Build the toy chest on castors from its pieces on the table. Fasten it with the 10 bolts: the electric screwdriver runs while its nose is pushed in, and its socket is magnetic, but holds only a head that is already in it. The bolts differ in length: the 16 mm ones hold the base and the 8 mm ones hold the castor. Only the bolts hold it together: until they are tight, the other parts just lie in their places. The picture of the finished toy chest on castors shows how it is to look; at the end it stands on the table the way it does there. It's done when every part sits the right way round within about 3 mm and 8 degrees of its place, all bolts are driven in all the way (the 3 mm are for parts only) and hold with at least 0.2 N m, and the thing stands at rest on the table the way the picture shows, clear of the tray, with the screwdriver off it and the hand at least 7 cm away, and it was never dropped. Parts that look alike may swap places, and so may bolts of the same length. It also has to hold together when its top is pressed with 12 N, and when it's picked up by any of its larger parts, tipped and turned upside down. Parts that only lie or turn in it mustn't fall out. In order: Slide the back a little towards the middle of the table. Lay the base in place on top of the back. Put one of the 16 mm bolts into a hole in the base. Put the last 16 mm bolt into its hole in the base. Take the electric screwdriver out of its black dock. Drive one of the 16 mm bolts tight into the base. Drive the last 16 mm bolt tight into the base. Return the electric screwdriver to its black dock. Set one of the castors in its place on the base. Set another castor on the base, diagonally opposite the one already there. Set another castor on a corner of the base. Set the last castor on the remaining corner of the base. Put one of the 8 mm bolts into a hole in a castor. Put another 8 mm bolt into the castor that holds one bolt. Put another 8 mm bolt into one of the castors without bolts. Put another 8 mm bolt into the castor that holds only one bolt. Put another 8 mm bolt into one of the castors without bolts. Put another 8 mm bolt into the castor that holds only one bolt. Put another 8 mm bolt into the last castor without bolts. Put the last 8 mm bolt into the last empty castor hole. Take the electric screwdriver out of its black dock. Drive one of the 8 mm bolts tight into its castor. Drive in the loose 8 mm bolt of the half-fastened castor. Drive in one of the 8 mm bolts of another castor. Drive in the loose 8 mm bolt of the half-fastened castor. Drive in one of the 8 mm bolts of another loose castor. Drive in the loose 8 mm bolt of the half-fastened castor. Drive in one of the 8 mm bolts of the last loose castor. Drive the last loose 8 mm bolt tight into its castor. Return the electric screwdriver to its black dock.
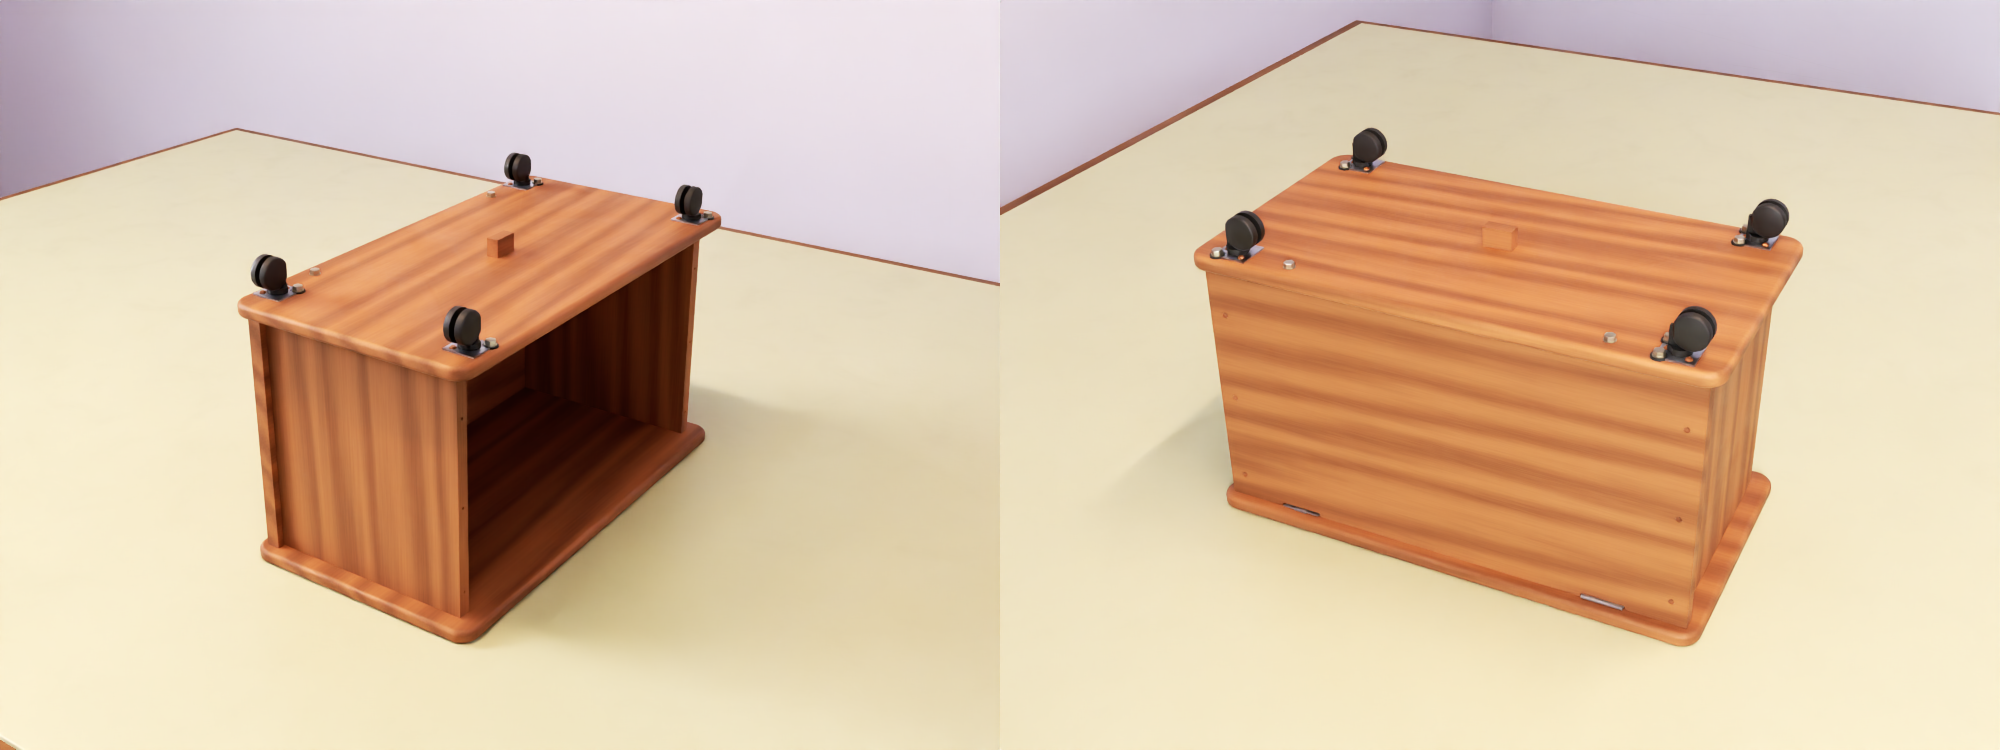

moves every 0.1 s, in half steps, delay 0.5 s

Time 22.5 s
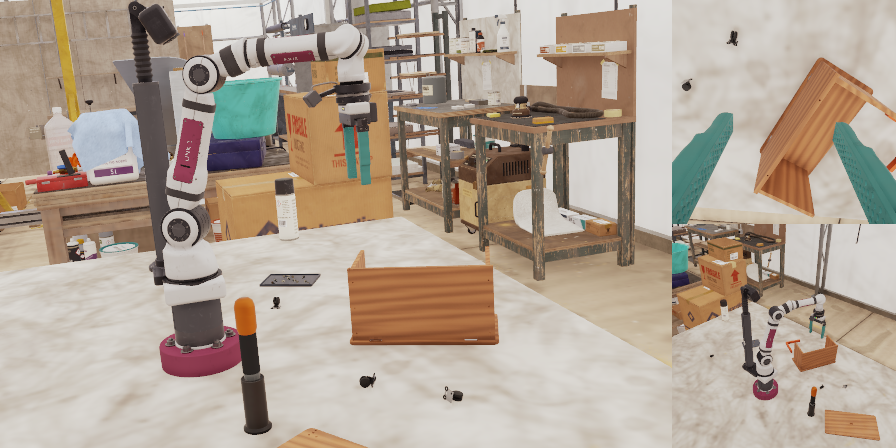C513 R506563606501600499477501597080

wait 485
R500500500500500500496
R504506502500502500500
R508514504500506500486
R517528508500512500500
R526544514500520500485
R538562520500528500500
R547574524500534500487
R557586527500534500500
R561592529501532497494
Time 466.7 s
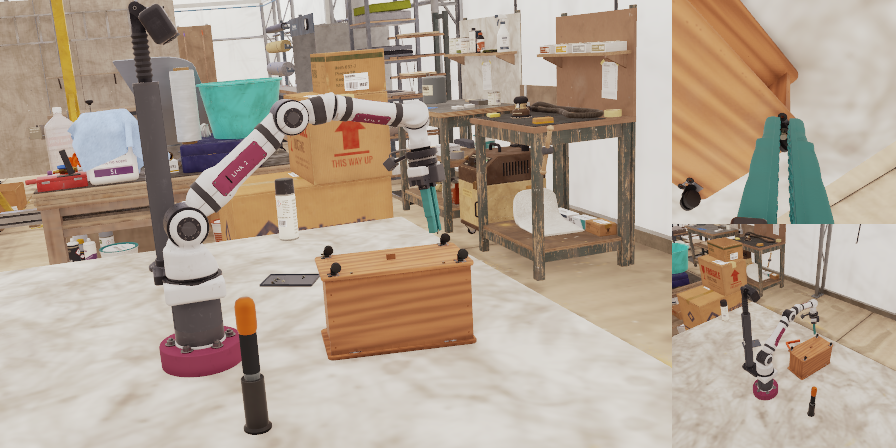C513 R548603654512599489564501577006

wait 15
R500502500502500499500
R501506497
R501510497502500499500
R500512500
R500512500501500497500
R500514500
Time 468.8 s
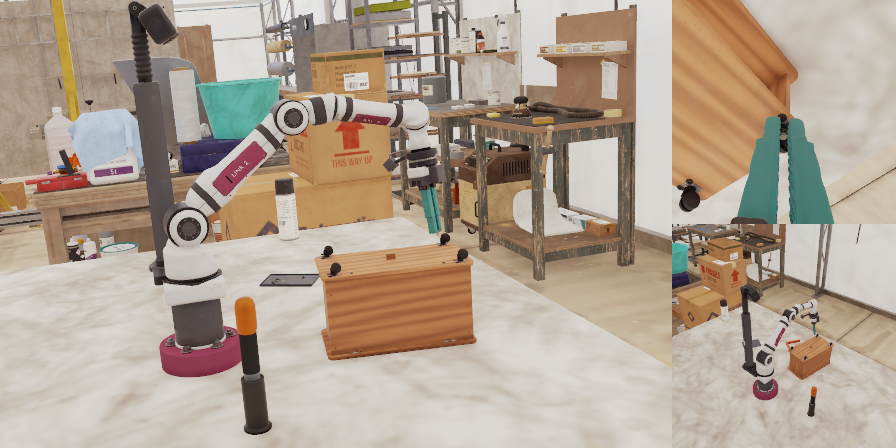C513 R548603654512599488564501577006

R500512500
R500510500
R500508500
R500506500
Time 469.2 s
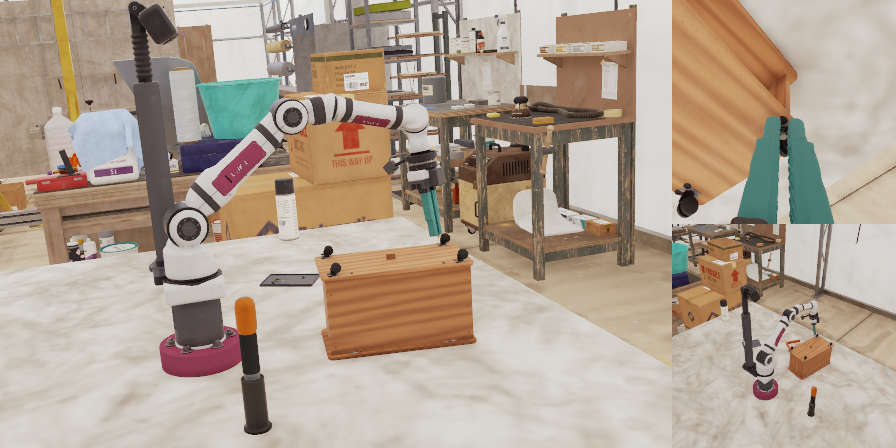C513 R548605653513599490564500577006

hold
R500502500
hold
hold
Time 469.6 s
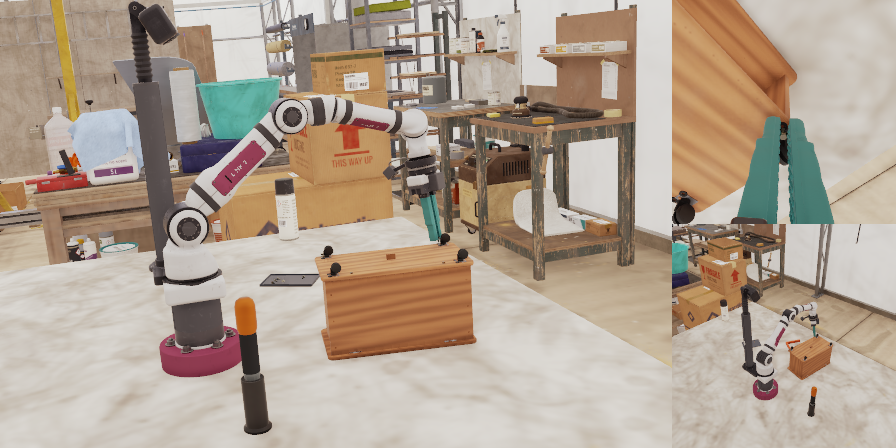C513 R548607653514599490564499577006

hold
hold
hold
hold
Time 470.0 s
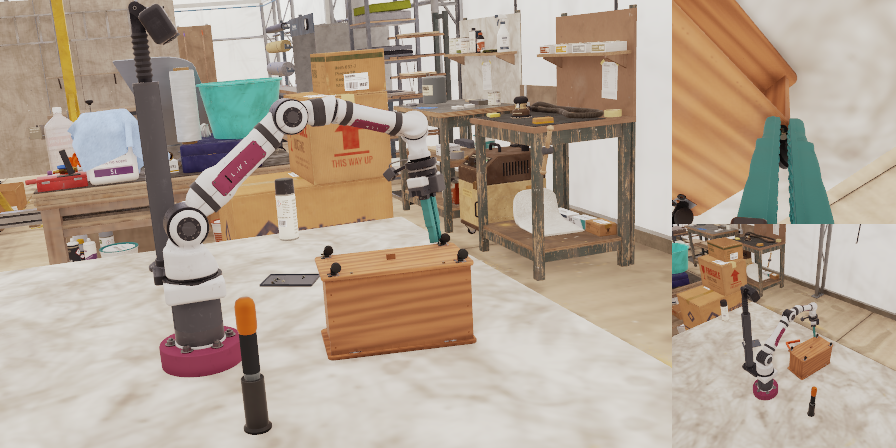C513 R548608653514599490564499577006

hold
hold
R498502501
hold
R498502501
R500504500
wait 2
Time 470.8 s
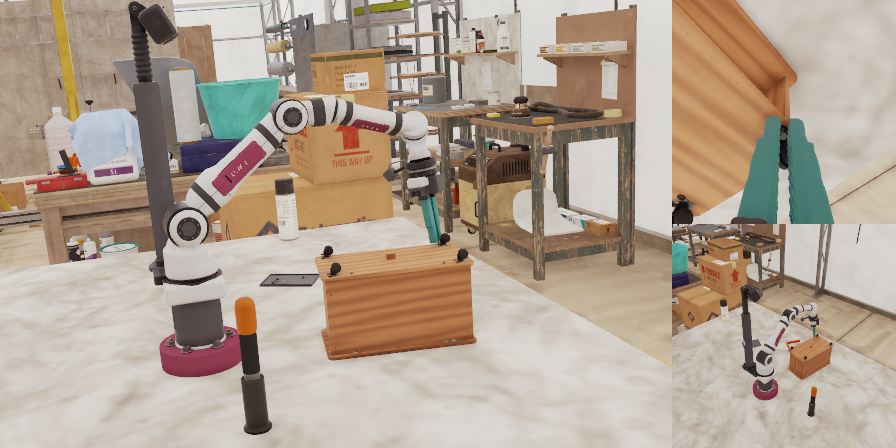C513 R548608653514599490564499577006

hold
hold
hold
hold
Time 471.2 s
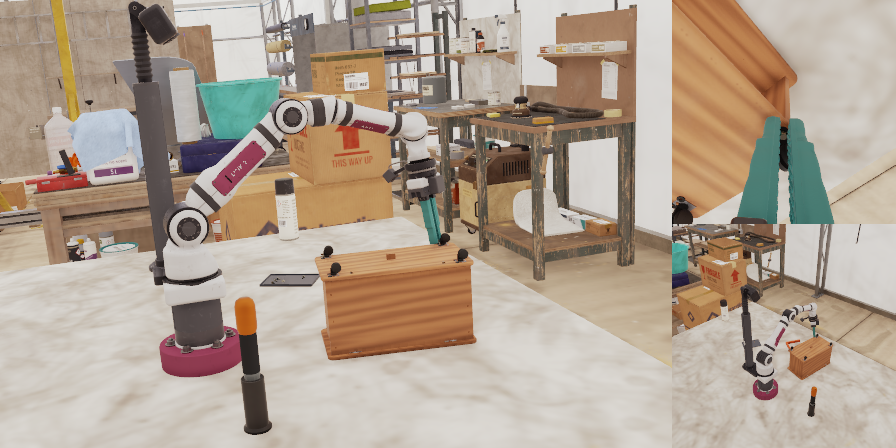C513 R548609653514599490564499577006

hold
hold
hold
hold
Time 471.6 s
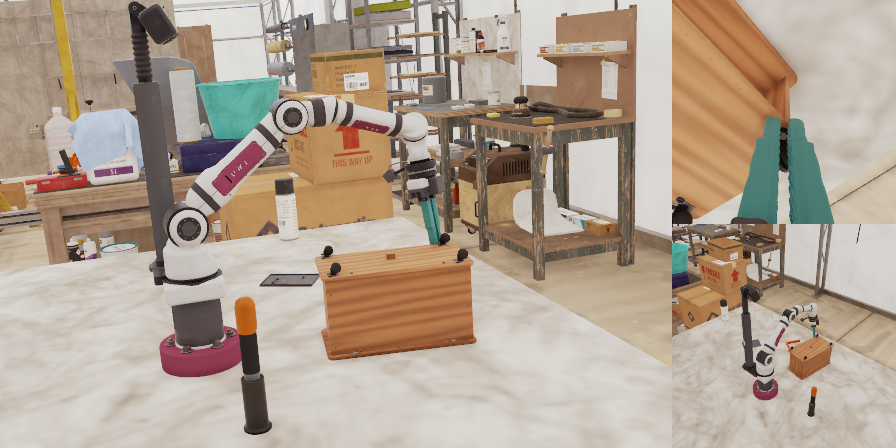C513 R548609653514599490564499577006

hold
hold
hold
hold
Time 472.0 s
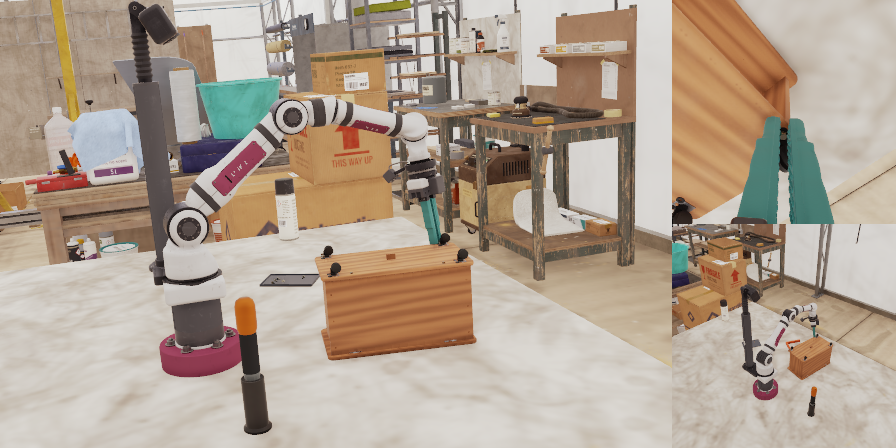C513 R548609653514599490564499577006

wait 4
R499502498
R499502498500500500514
R500504500500500500509
hold
hold
hold
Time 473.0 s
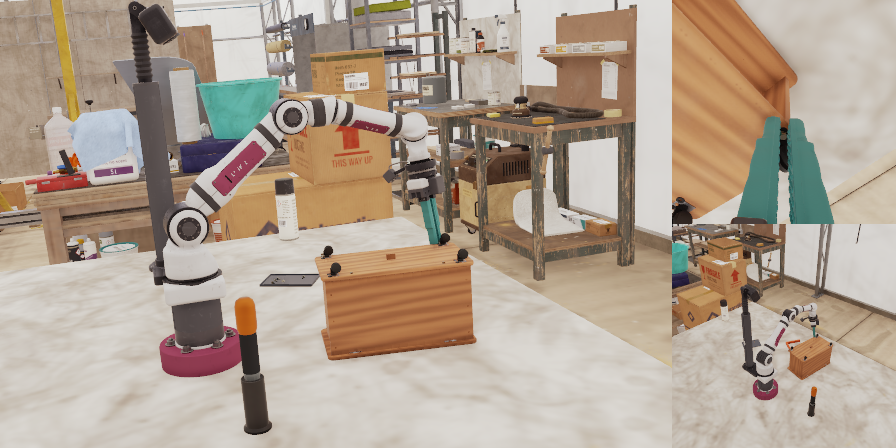C513 R548609653514599490564499577006

hold
hold
hold
hold
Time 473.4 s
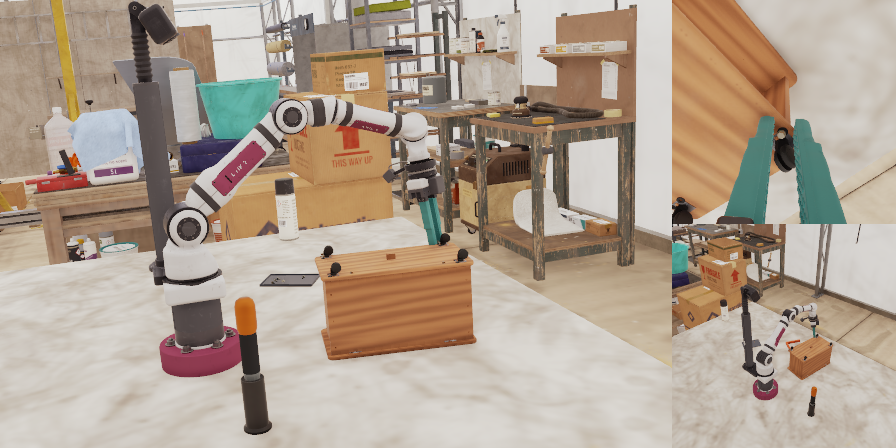C513 R548609653514598490564499577015

hold
hold
hold
hold
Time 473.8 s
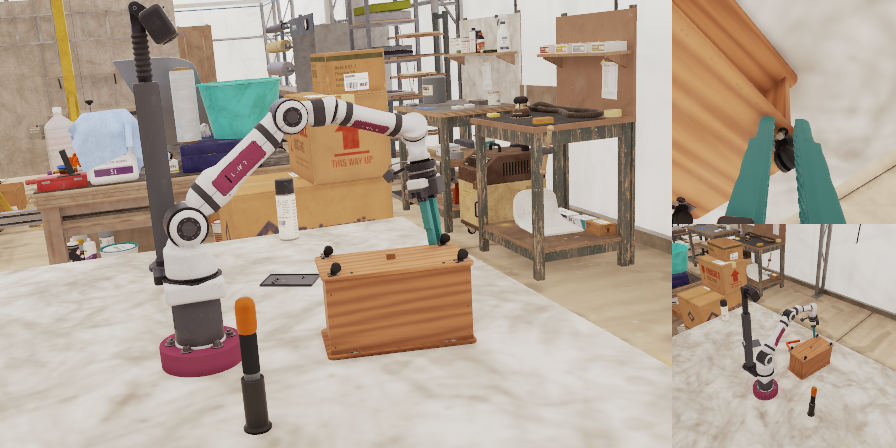C513 R548609653514599490564499577015

hold
hold
R500502500
hold
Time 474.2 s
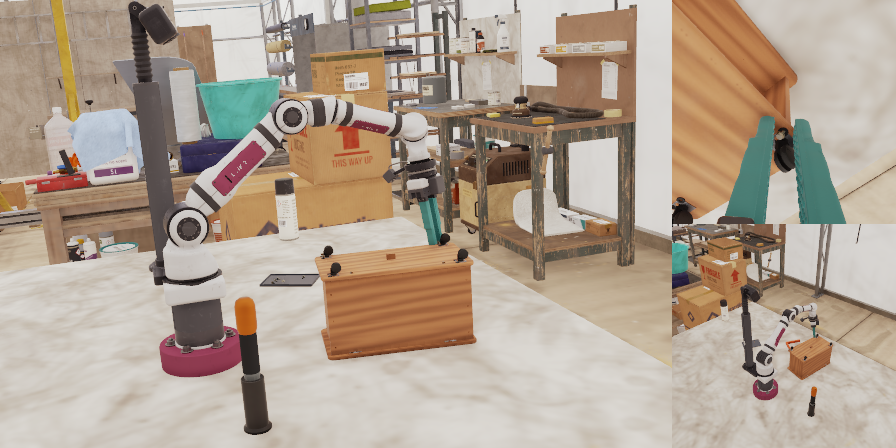C513 R548609653514599490564499577015

R500500500
hold
hold
R501500502
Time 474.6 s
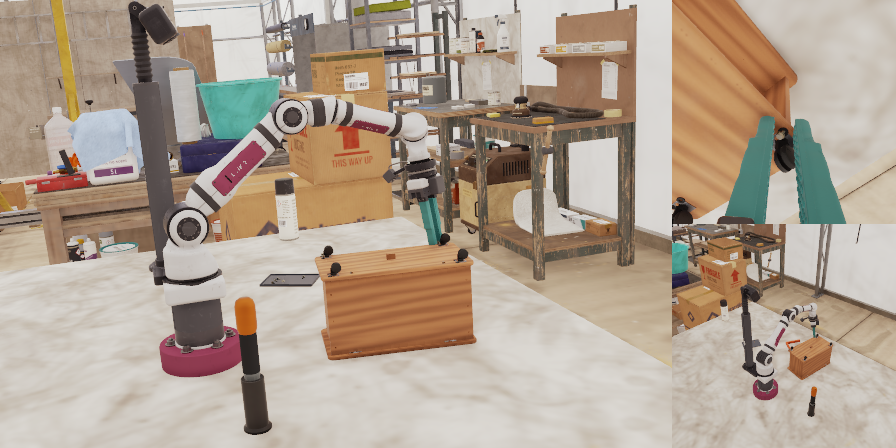C513 R548609653514599490564499577015

R502500503
R502498503
R502498503
hold
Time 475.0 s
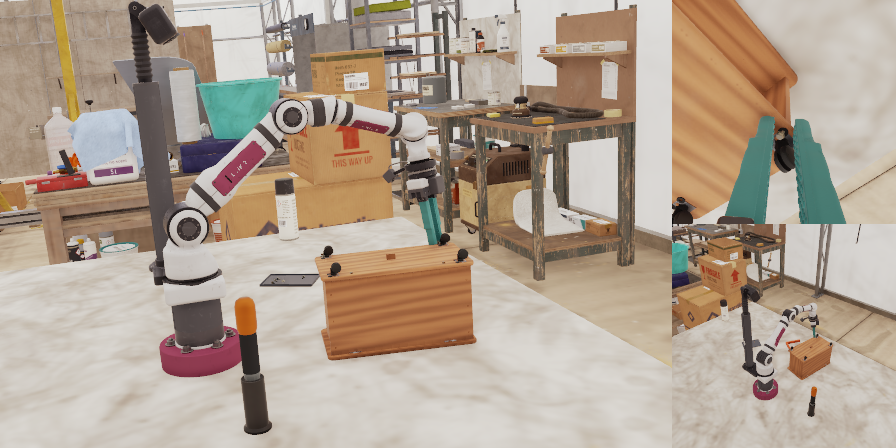C513 R548609653514599490564499577015

R501500502
R500500500
R499500498
R498500494
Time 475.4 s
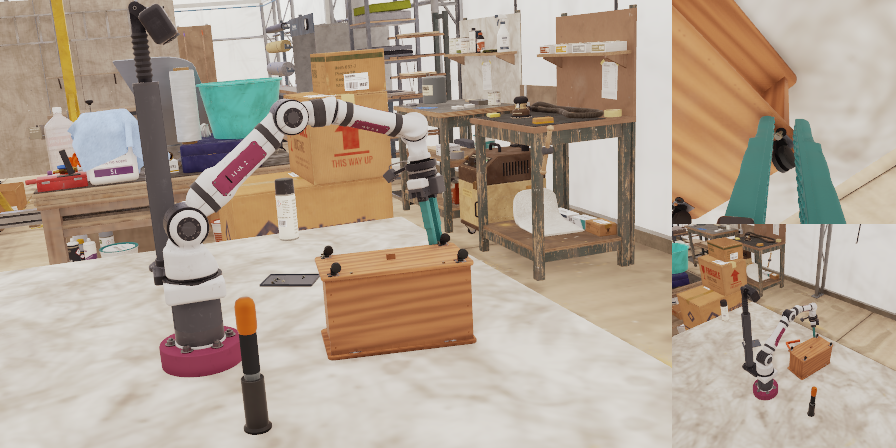C513 R548609654514599490564499577015

hold
R498500497
hold
hold
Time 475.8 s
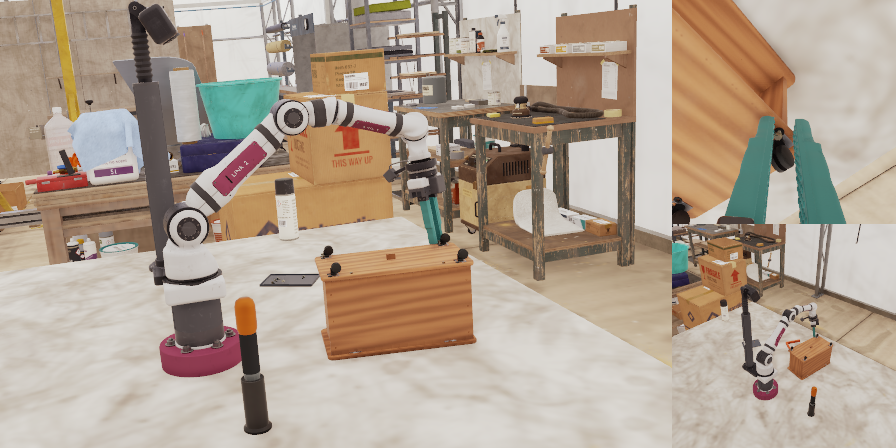C513 R548609654514599490564499577015

hold
hold
hold
hold
